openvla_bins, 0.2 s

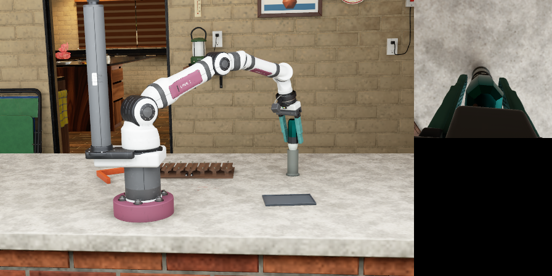R 302 4 1915, 21 90 37, 76 9 -65, 47. Camera 487, -2 -98 -18

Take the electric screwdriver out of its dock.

128 128 128 128 128 128 21
